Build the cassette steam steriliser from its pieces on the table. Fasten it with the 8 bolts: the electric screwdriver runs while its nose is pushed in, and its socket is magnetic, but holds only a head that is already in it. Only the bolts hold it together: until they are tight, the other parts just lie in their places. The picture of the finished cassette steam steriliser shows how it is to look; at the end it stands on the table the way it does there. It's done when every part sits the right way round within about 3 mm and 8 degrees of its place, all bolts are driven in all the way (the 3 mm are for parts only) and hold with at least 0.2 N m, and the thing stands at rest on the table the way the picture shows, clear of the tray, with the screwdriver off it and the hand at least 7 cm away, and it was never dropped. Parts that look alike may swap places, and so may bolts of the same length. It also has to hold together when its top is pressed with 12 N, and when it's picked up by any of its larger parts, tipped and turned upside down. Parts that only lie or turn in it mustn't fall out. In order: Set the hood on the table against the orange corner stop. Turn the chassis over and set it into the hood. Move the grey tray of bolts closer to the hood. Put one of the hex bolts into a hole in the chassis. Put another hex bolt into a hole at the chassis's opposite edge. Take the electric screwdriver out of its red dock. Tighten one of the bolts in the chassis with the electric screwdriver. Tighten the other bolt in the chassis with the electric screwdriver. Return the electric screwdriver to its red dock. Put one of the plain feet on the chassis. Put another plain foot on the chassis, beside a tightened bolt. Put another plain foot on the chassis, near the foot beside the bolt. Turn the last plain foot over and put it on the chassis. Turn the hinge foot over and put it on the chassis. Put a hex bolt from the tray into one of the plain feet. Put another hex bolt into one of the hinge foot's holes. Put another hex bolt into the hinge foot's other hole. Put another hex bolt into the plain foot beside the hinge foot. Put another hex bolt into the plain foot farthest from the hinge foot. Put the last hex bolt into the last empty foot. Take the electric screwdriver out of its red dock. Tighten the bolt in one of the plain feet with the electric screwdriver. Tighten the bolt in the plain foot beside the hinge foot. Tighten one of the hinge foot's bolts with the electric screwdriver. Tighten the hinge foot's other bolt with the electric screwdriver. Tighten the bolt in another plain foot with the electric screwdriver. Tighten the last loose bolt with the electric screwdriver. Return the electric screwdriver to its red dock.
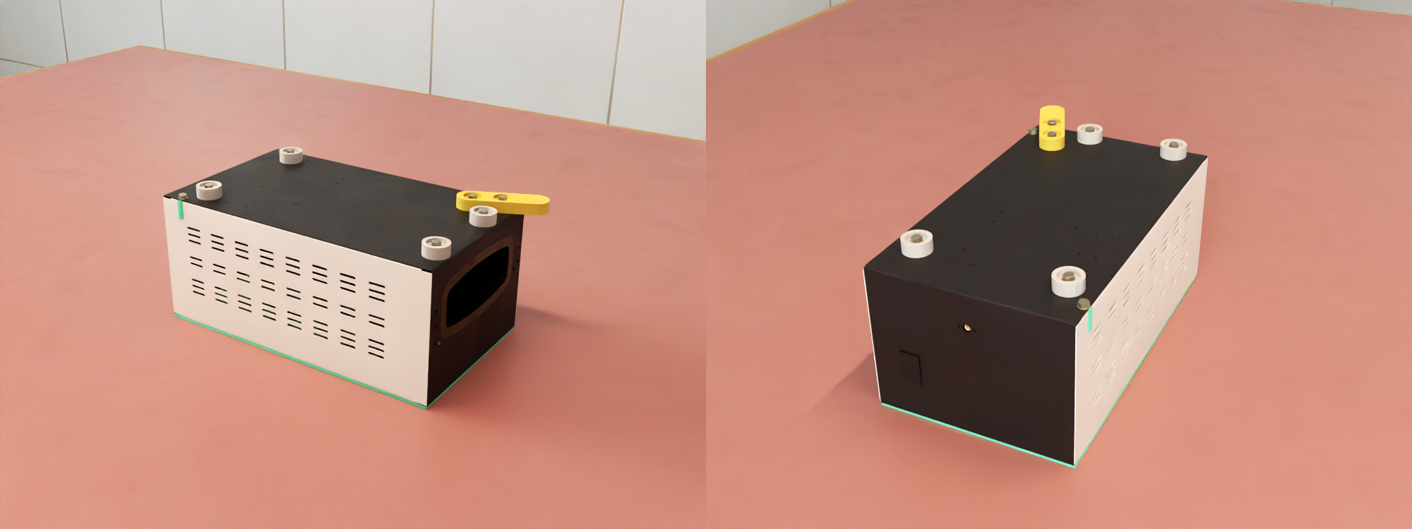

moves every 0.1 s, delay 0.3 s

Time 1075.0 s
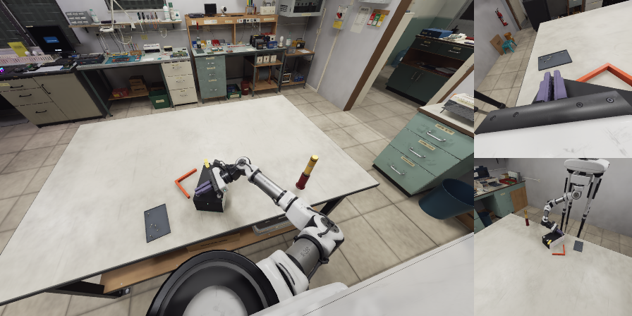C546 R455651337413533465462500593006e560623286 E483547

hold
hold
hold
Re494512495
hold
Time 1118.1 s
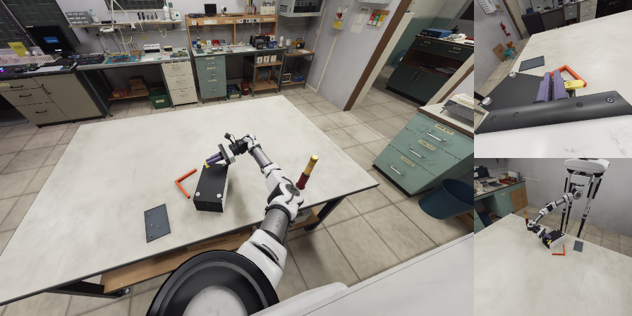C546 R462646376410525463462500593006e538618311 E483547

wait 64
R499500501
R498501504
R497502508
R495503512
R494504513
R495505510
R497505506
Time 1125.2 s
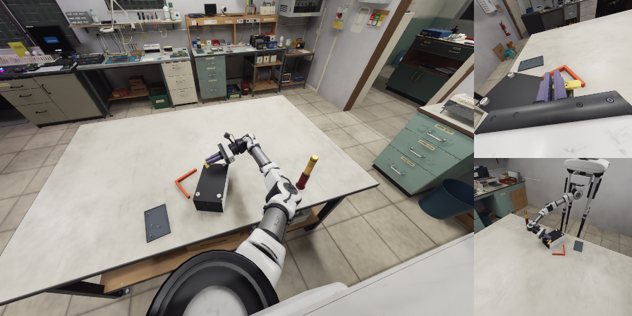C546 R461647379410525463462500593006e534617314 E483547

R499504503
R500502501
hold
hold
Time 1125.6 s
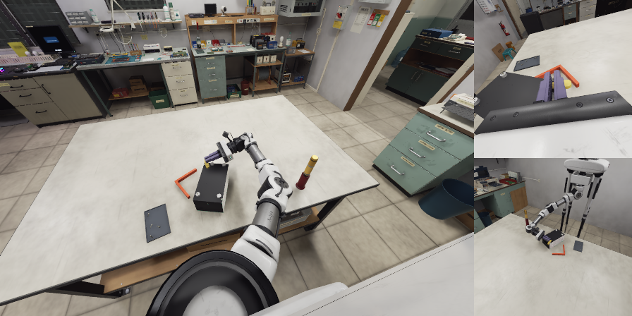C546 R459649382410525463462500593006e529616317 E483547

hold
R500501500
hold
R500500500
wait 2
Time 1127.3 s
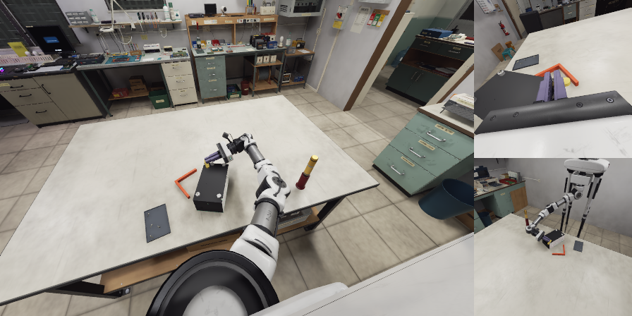C546 R459651382410525463462500593006e528616317 E483547

R500502501
R500502501
R500501500
R499502500
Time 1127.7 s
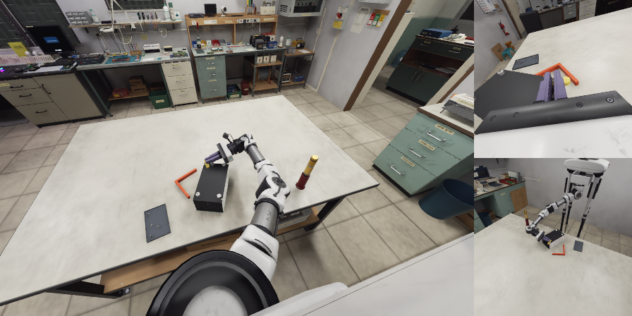C546 R459651382410525463462500593006e528616317 E483547

hold
R500501500
hold
hold
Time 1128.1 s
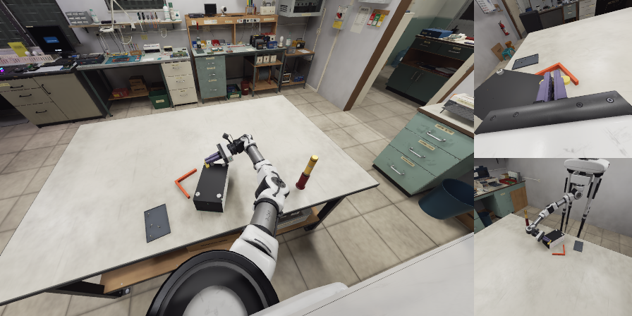C546 R459652382410525463462500593006e528617317 E483547

hold
hold
Re494513496
hold
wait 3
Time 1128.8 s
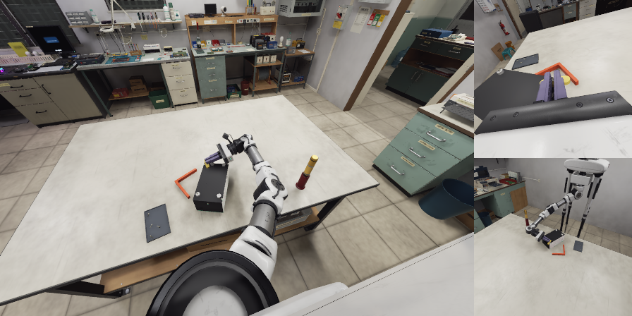C546 R459651382410525463462500593006e526620316 E483547

R500501500
hold
R500501500
hold
hold
R501502500
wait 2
R501501501
R500501501
R500502501
R500502500
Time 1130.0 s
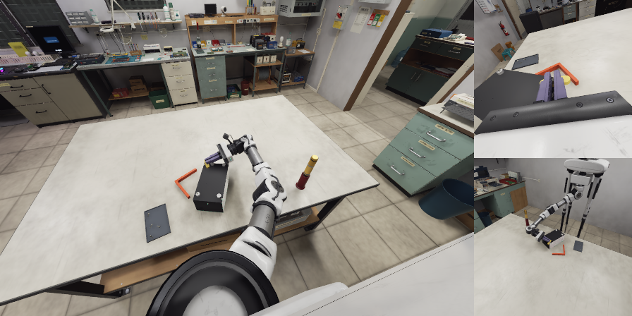C546 R459652382410524463462500593006e526620316 E483547

R500501500
hold
R500502500
R501502500
hold
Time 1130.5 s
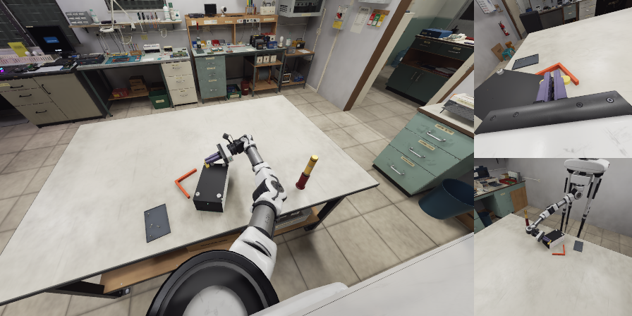C546 R459652382410524464462500593006e526620316 E483547

R501501500
R500501500
hold
hold
hold
hold
Re494508498
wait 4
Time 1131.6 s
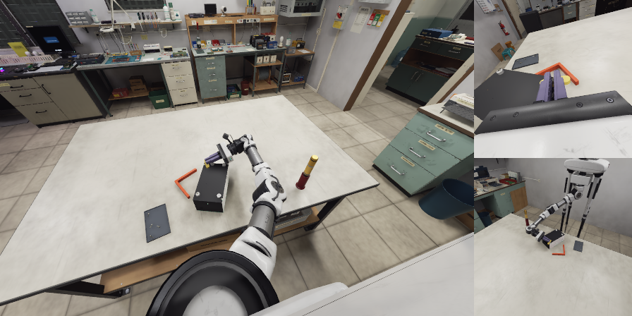C546 R459652382410525463462500593006e525622316 E483547

R500501500500500500517
hold
R500500500
hold
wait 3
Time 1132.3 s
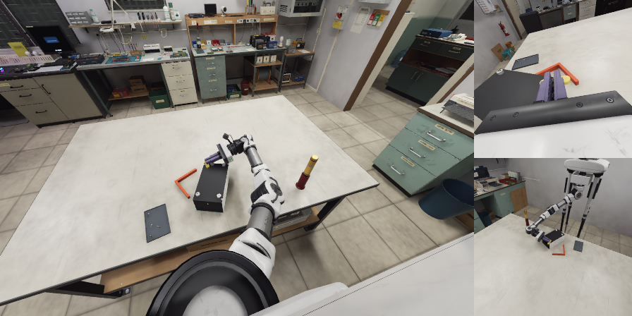C546 R459652382410525463462500593015e525622316 E483547

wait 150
R500499500
R500498500
R501495500
R501491500
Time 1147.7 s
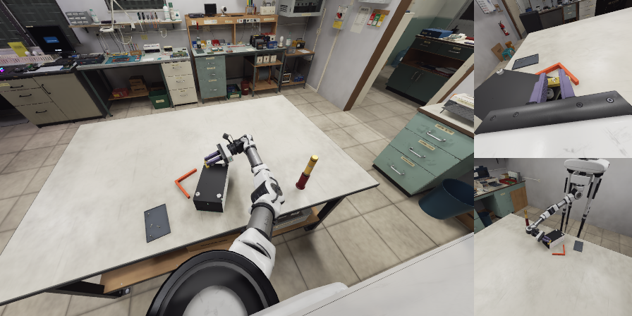C546 R459652382410525463462500593023e525622316 E483547

R497489497501500498500
R492489493501501495503
R485492485502502491500
R478496478503503487500
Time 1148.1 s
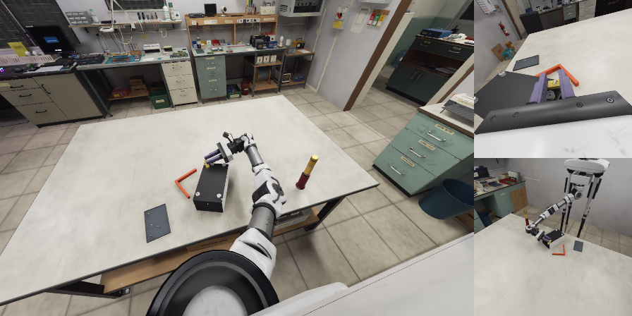C546 R459648382410526464462500593023e527622315 E483547

R472500471504504483497
R468504467504504480500
R466506465504504479500
R465507465505504479500
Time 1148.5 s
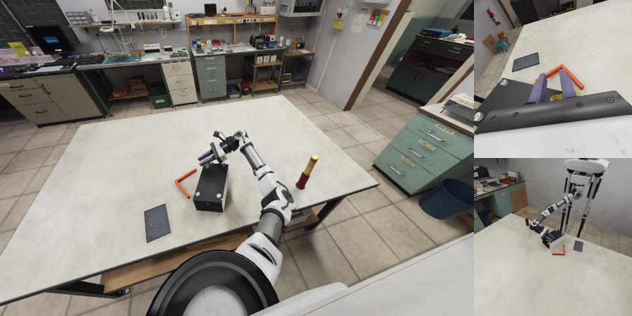C546 R450646373416544469467503594026e535624308 E483547

R466508466505504479500
R467509466505504479500
R468511465505505479500
R469512465504505478500
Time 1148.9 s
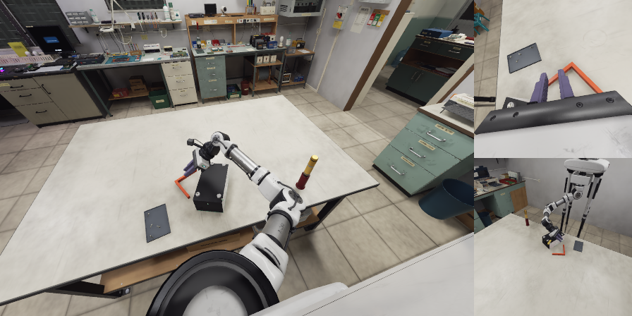C546 R435649358432570478474505596021e540620309 E483547

R469514466504505478500
R469516467505504479500
R471520468505504479500e451483525
R473523470505505479500
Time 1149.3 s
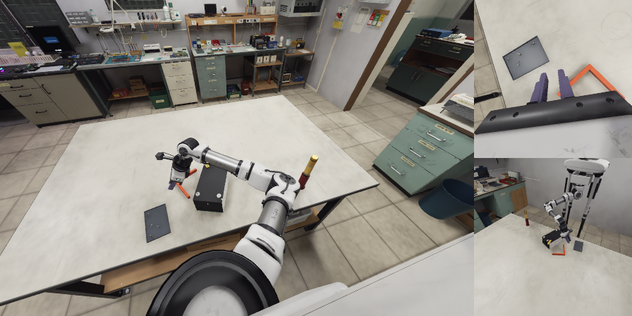C546 R421655343457589488483505598021e531608319 E483547

R476525474505505480500
R480525478504504482500
R487521485503503487500
R493515490502502492500
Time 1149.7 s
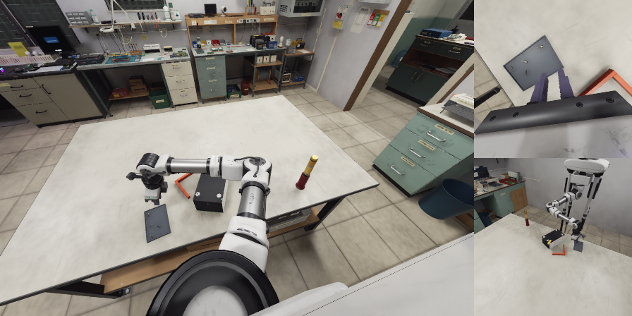C546 R409665330486599497490502600021e508602329 E483547

R497507495501501496500
hold
R500500500
hold
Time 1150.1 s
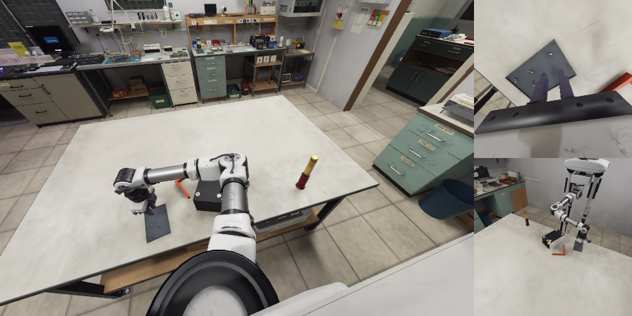C546 R405671325500600501494499600021e495602330 E483547

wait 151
R498502500
R494504499
R490508498500499500500
R487511499
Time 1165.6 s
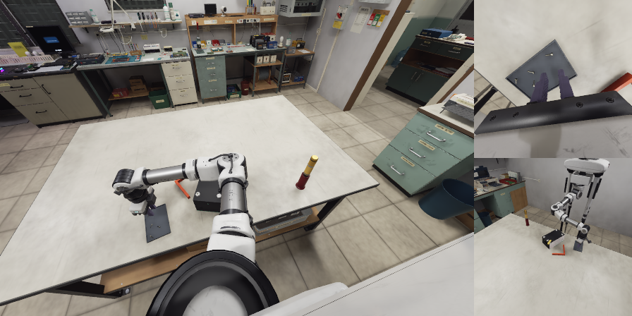C546 R405672325500600500494500600021e495602330 E483547

R489513500500499500500
R492513500
R496512500
R498509500
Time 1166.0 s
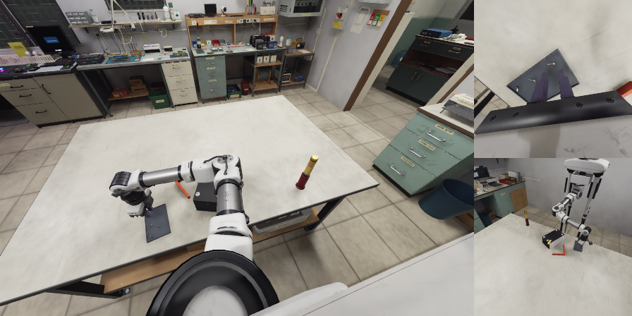C546 R401676325500600500492500600021e490604329 E483547

R500506500
R500503500
hold
hold
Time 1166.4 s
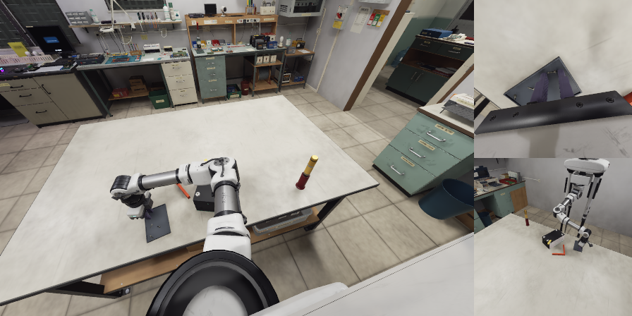C546 R399680325500600500492500600021e489606329 E483547

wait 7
R500501500500500500496
hold
hold
hold
hold
R500501501500500500496
hold
hold
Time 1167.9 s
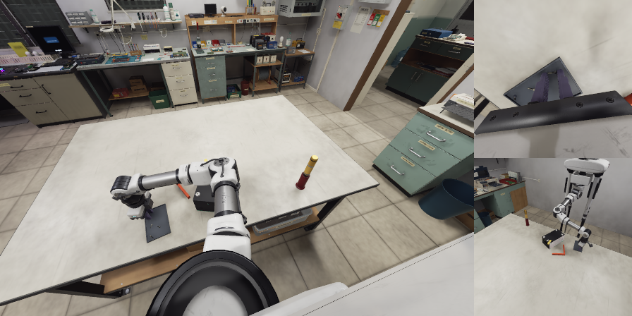C546 R399680325500600500492500600017e488606329 E483547

R500501500
R500501500500500500496
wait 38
R500499500
R500496500
R500493500
R501491500500498500500
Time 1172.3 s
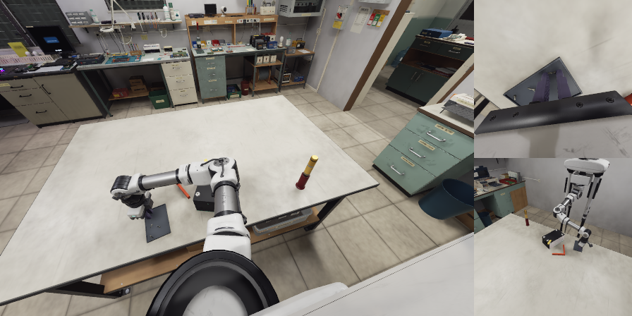C546 R399680325500600500492500600016e488606329 E483547

R502490500500496500500
R503492499500493500500
R505495498500489500500
R506499498500488500500
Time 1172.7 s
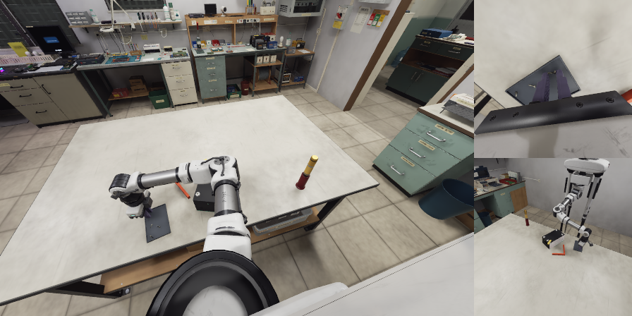C546 R400676325500600500489500599016e489604329 E483547

R505502498500488500500e505502500
R504505498500490500500
R503506499500493500500
R501505499
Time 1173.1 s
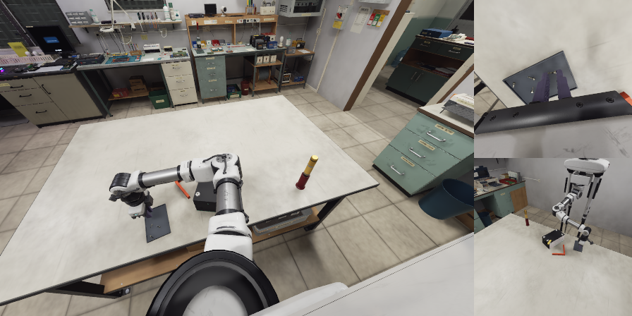C546 R402675324500600500473500596016e491602330 E483547

R500504499
R500502500
hold
hold
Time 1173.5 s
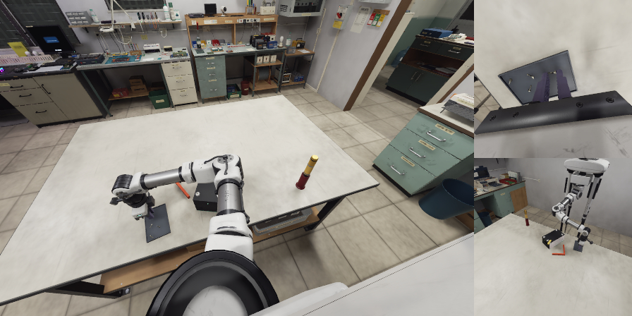C546 R403677324500600500467500594016e492603329 E483547

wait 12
R500501500
R500502500
R500502500
R500502500
R500503500
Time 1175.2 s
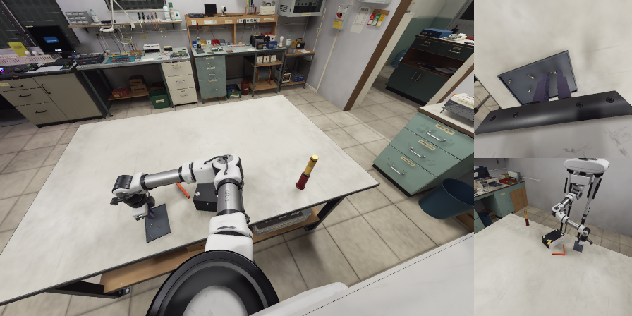C546 R403678324500600500467500594016e492603329 E483547

R500503500
R500503500
R500503500
R500502500
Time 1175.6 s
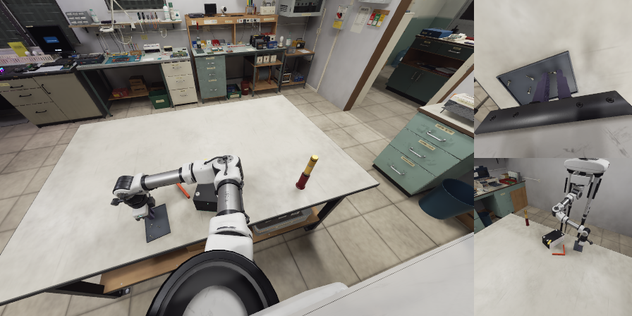C546 R403679324500600500467500594016e492604329 E483547

R500502500
hold
R500500500
hold
hold
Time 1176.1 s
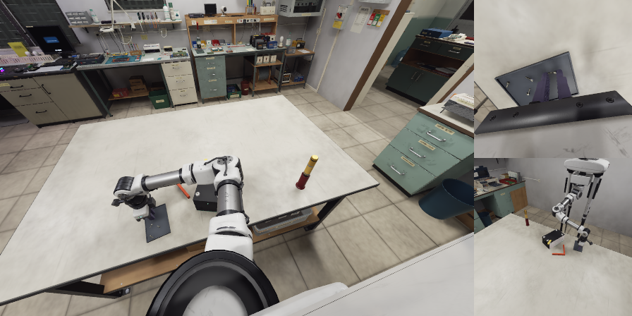C546 R403680324500600500467500594016e492604329 E483547

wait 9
R500499500500500500514
R500499500500499500507
hold
R500500500500500500500
hold
hold
hold
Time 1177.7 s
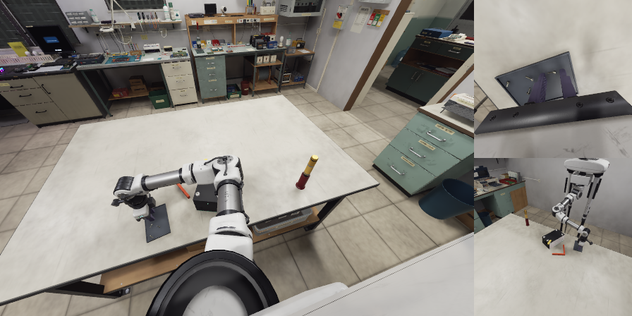C546 R403679324500600500466500594023e492604329 E483547

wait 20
R500499500
R500498500
R500495500
R500491501500501500496
R500489501500505500500
R500490500499510499500
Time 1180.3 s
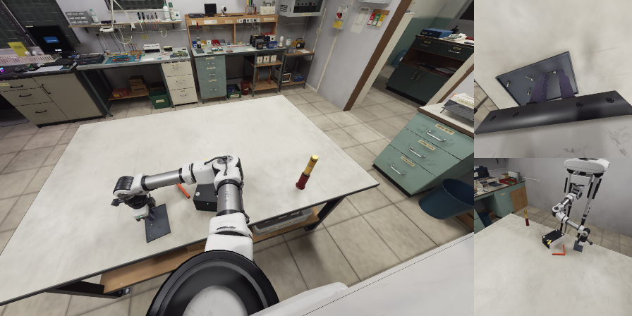C546 R403679324500600500466500594023e492604329 E483547

R500492499499517499500
R500493499499524499500
R500495499499529498496
R500496499499532498500
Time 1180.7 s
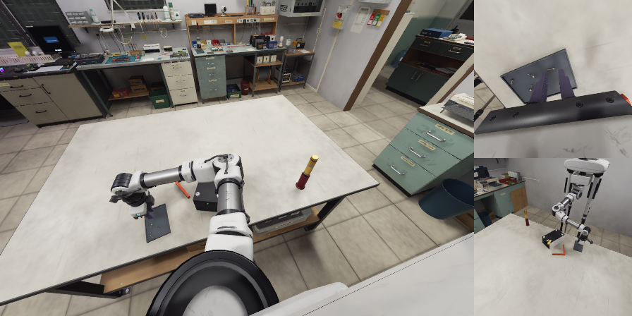C546 R403674324501600500477501597019e492602330 E483547

R499497498500533498496
R499497499500534498500e499509497
R499497498499534498500
R499497498499534498500
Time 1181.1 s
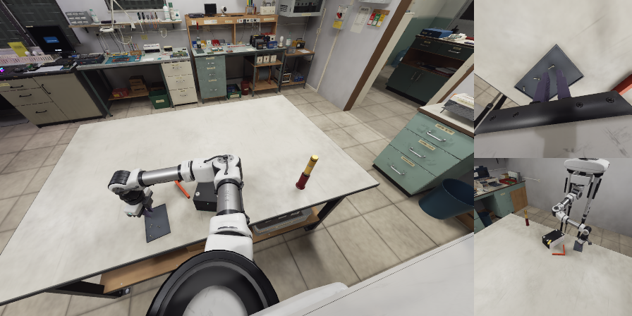C546 R403672323502600498521502598011e491604329 E483547

R499497498499533498500
R499498498499533498500
R498498498499531498500
R498498498499527499500
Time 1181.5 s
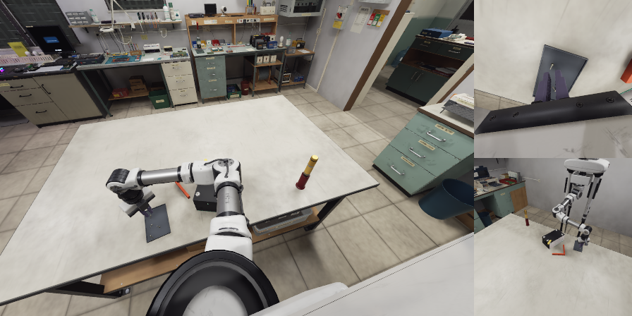C546 R402671323503600495566502575011e491608328 E483547

R499499499500520499500
R500499499500513499500
hold
R500500500500502500500
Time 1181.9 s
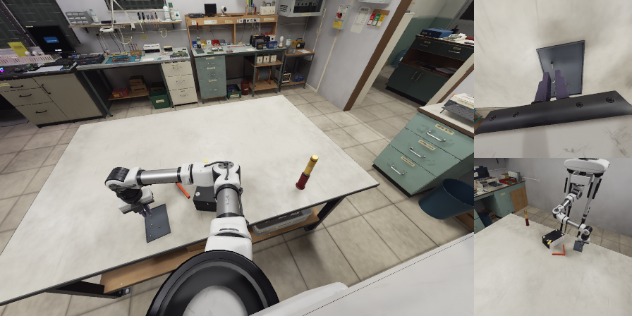C546 R401670322502600492591501541011e491610327 E483547

R500500500
hold
hold
hold
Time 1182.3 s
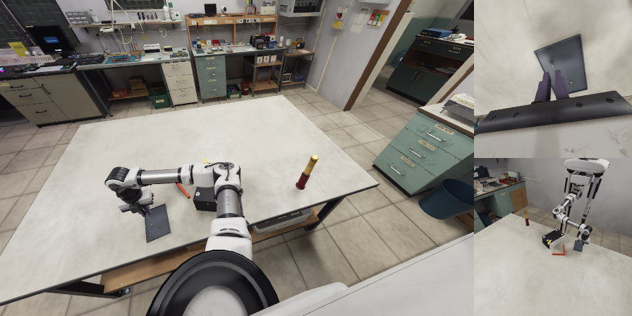C546 R401670322502600492594500533011e491610327 E483547

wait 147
R499502502
R498505504
R498509506
R497513509
R497515509
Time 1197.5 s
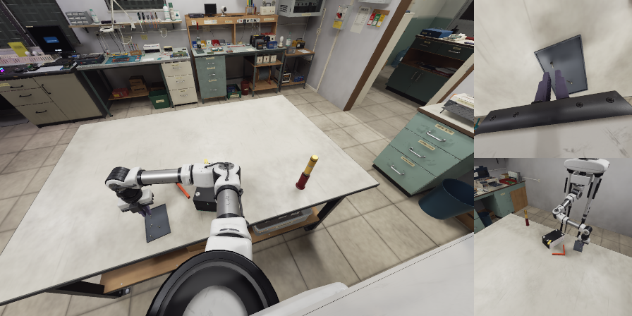C546 R401671322502600492594500533011e490610327 E483547

R498515506
R499512503
R500509501
R500506500
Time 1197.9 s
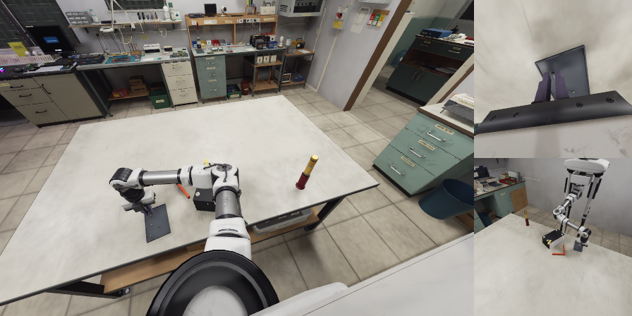C546 R400677326502600492594500533011e489612326 E483547

R500503500
hold
hold
hold
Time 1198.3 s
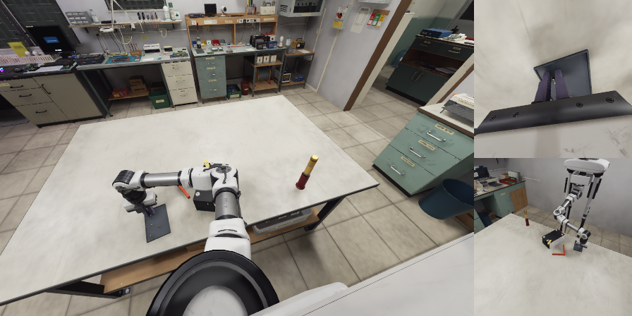C546 R400680326502600492594500533011e489613326 E483547

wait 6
R499501500500500500490
hold
R500501500
hold
hold
hold
hold
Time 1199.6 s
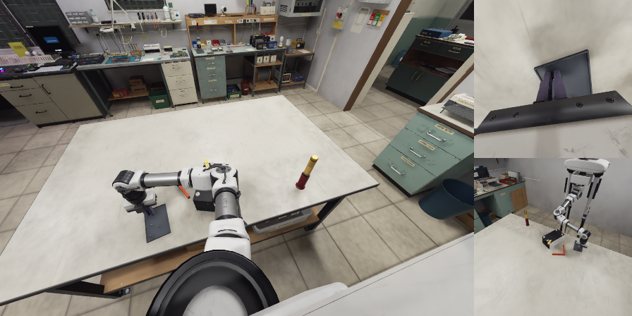C546 R400680326502600493594500533006e488613326 E483547

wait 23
R500499500
R500498500
R500494500e501501500
R501489501
R503483504502498502500
R505477510505496505500
R510473517509493509500
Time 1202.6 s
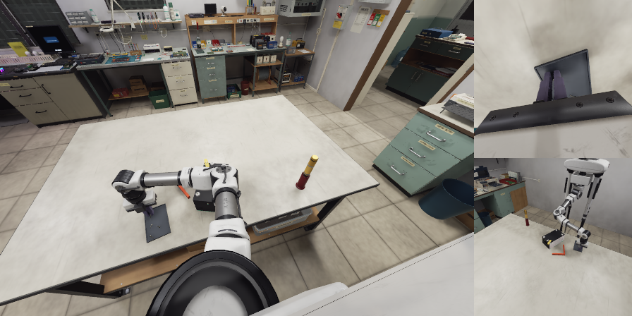C546 R400678326502600492594500533006e489613326 E483547

R516472524512490512500
R521473530514489515500
R524475533515488516500
R528479533515487516500
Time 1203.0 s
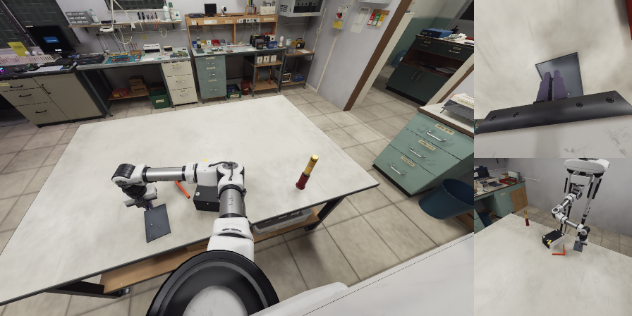C546 R404666333490599504590507543006e501608328 E483547

R530482533515487515500
R532485532515487516500
R535487530516488516500
R537487529516488516500
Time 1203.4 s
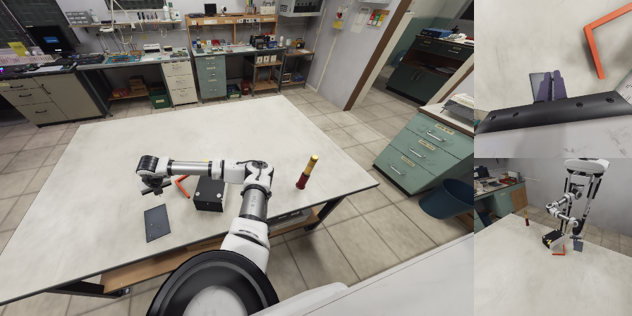C546 R414657345468593520579515559006e526606322 E483547

R538488528516487516500
R538490525515487516500
R538492522515487516500
R536493519514488515500
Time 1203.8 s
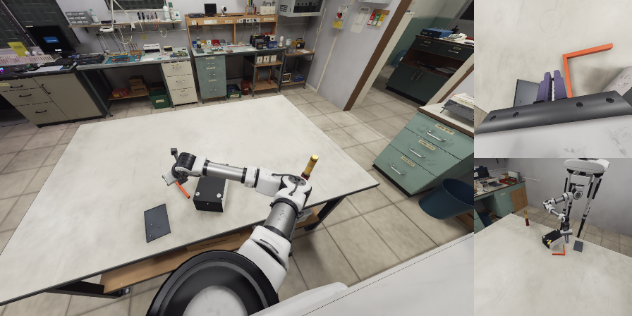C546 R429651358443576532563515576006e550610306 E483547

R535493517513489513500
R532494514513490512500
R529496512513490512500
R522497508510492510500
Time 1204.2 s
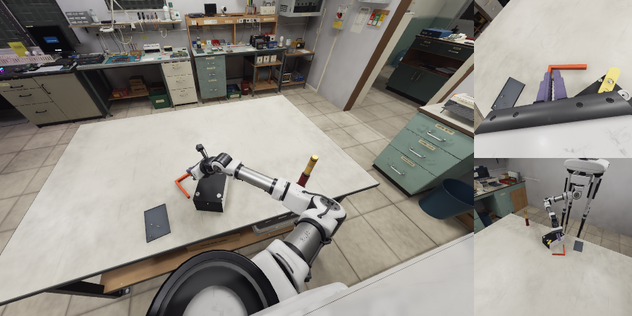C546 R445648367422554533545510589006e563612290 E483547

R514498505507494507500
R506499502504497504500
hold
R500500500
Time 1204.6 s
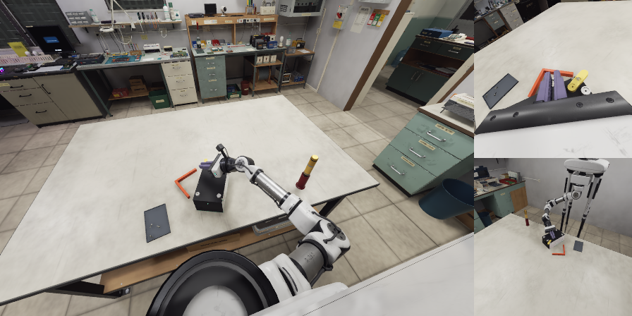C546 R457646372411536530533502595006e560627280 E483547

hold
hold
hold
hold
hold
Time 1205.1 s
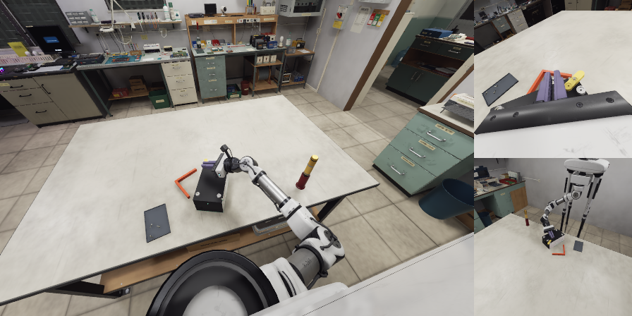C546 R458646372410533529531500595006e560629279 E483547

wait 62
R500500500501500500500
hold
hold
hold
hold
hold
hold
hold
hold
hold
hold
hold
hold
hold
hold
hold
hold
hold
hold
hold
hold
hold
hold
hold
hold
hold
hold
hold
hold
hold
R500500501
R501501503
R503502507
R504504511
